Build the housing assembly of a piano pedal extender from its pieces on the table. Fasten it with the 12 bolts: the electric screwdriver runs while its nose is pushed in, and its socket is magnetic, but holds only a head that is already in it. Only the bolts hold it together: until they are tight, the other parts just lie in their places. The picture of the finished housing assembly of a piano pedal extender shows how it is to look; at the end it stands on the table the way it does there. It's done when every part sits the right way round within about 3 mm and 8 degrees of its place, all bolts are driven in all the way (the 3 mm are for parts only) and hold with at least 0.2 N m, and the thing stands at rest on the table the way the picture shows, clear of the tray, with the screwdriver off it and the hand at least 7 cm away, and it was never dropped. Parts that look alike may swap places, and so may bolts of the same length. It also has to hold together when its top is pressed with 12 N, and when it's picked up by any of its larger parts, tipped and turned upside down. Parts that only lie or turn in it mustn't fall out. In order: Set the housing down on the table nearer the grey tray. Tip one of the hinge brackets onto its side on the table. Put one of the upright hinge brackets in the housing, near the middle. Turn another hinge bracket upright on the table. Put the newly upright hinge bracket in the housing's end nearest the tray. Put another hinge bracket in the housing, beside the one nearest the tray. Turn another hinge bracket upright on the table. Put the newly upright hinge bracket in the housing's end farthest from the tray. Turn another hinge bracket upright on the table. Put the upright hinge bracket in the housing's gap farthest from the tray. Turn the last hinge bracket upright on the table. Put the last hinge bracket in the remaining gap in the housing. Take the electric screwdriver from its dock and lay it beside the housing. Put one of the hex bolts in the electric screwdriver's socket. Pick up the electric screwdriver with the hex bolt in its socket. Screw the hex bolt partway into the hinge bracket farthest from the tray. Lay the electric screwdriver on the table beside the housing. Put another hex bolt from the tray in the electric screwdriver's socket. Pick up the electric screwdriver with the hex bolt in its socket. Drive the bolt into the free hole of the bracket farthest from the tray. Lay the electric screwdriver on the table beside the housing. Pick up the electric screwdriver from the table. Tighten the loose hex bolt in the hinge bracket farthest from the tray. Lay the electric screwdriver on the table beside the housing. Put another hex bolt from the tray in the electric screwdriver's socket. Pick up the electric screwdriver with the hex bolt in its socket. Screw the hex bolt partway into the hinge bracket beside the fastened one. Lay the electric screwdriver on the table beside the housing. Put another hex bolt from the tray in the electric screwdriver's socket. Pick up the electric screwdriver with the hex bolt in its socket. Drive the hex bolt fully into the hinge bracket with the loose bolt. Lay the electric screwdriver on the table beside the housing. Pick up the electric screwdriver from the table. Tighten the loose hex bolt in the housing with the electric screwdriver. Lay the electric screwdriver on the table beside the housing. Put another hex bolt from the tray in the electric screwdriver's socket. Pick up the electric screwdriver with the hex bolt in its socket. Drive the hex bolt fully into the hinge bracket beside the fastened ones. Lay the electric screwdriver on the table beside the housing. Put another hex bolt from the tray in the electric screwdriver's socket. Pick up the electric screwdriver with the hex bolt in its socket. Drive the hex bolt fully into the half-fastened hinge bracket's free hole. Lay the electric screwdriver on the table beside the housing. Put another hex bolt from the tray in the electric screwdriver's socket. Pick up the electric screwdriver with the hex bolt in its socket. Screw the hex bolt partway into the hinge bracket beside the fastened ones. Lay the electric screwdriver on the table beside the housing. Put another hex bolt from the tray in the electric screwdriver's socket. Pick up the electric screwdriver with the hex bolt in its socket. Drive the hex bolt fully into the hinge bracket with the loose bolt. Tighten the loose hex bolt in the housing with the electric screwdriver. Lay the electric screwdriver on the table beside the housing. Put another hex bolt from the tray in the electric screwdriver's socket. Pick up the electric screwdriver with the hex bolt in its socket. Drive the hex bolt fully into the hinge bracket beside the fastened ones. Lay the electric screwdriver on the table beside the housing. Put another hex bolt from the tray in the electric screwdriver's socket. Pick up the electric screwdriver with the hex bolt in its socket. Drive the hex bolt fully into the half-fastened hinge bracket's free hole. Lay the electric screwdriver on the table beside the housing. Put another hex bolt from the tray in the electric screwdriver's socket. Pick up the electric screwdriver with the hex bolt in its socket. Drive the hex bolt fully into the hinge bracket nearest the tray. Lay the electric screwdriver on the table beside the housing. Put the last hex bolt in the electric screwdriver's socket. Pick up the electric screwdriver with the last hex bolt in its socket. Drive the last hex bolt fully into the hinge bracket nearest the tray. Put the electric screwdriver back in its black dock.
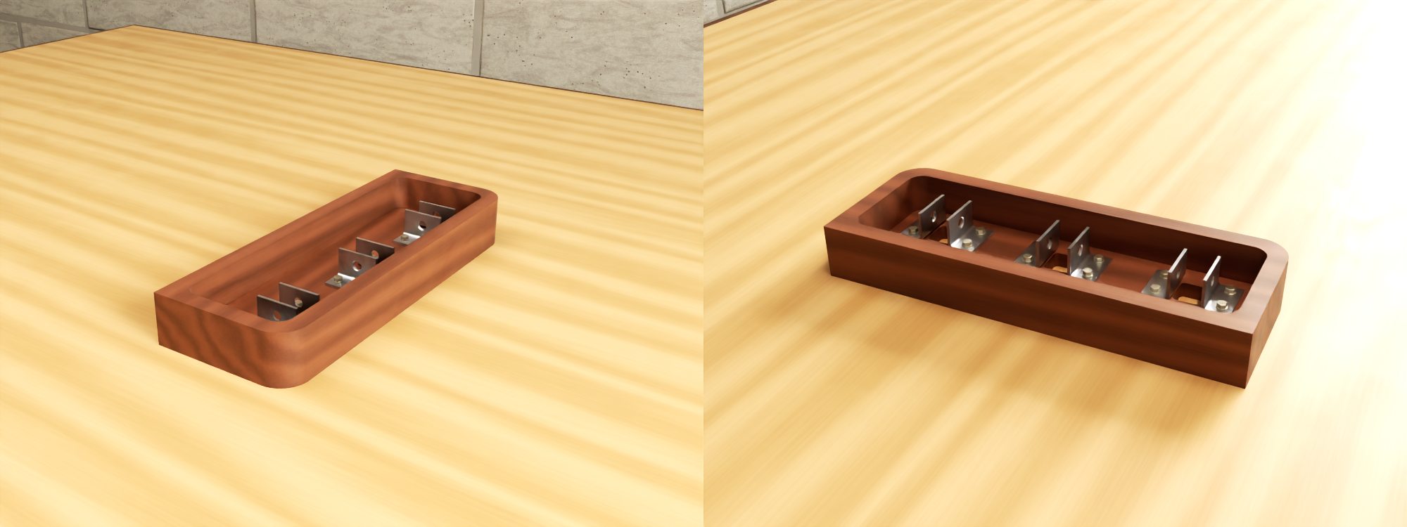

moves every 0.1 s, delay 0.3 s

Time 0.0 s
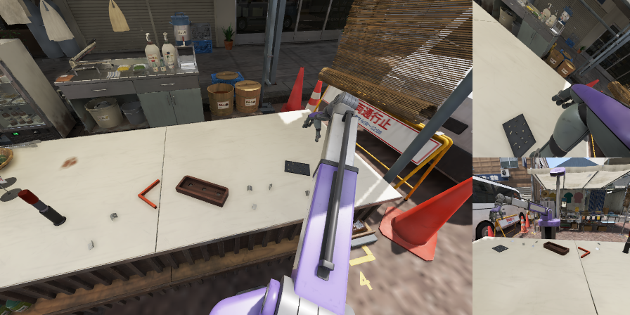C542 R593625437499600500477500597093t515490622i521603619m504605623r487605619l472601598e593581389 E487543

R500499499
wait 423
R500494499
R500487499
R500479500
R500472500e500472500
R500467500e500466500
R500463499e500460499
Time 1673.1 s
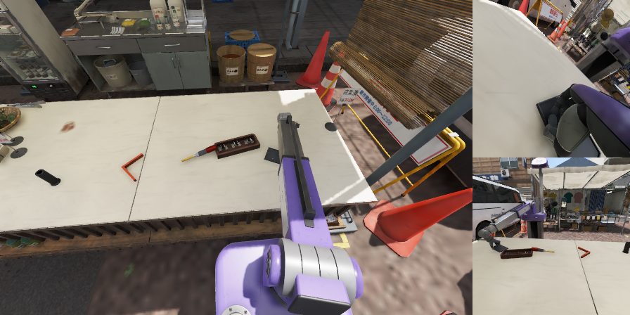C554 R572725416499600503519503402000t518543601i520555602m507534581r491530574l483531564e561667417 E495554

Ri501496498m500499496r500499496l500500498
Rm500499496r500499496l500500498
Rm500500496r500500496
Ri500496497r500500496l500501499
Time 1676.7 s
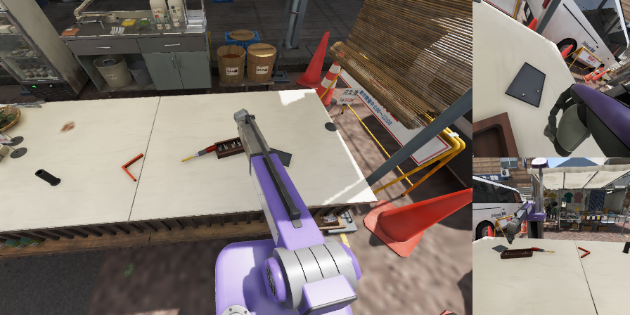C554 R525708412499600498582500442000t518543602i520554602m507533574r492530568l483531560e510653403 E495554

R447498496499463499500
R448499495499463499500
R448499494500463499500
R447499493500463500500
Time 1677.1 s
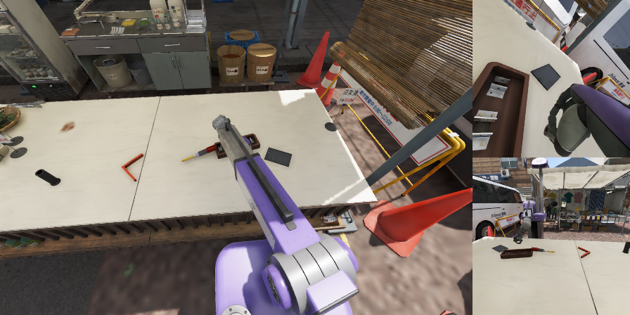C554 R505707411501600496599499487000t518543602i520554602m507533574r492530568l483531560e488652391 E495554

R446499493500463500500
R445500492500463499500
R445502492501462499500
R446503492501463500500
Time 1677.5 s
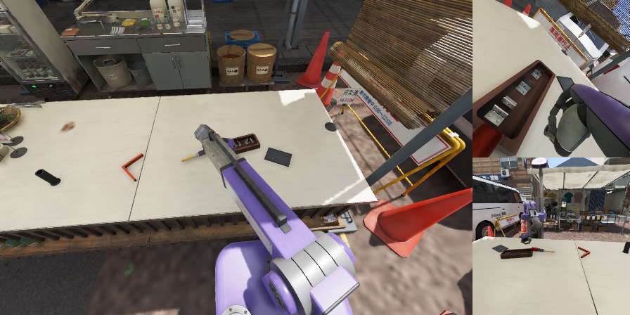C554 R485707408505600496593497535000t518543602i520554602m507533574r492530568l483531560e472652377 E495554

R446503492501463500500
R446503492501464500500
R446505493501465500500
R444507494501466500500
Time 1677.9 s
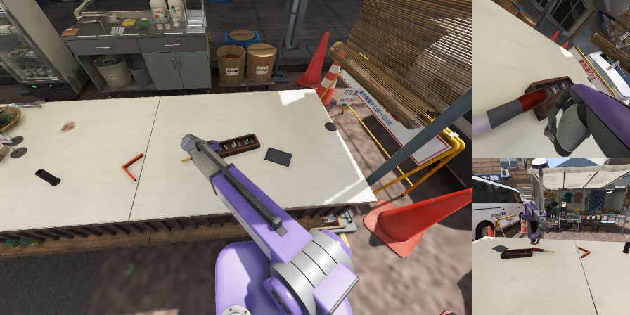C554 R464708406508600499565496576000t518543602i520554602m507533574r492530568l483531560e460653365 E495554

R444508495501468500500
R445508495501470501500
R447511494501473501500
R450514494501476501500
